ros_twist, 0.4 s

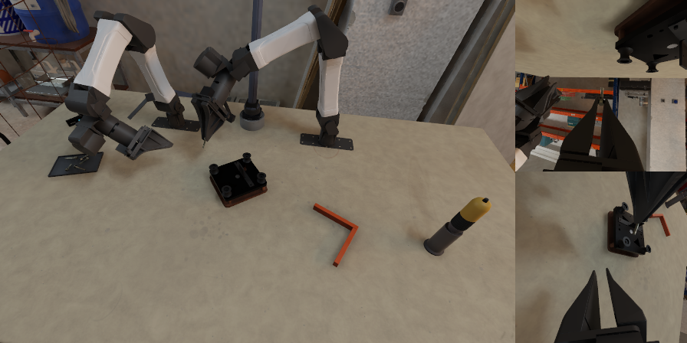R 300 -205 110, -7 74 -67, 49 61 62, 16. L 281 -86 139, 82 -29 -49, 39 92 11, 10. Camera 841 160 618, -68 -11 -73, -17 99 1

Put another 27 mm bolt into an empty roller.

right_twist: {linear: {x: 0.060, y: -0.126, z: -0.041}, angular: {x: -0.21, y: -0.61, z: 0.13}}
right_gripper: {position: 0.016}
left_twist: {linear: {x: 0.094, y: 0.130, z: -0.001}, angular: {x: 0.47, y: 0.47, z: -0.14}}
left_gripper: {position: 0.000}
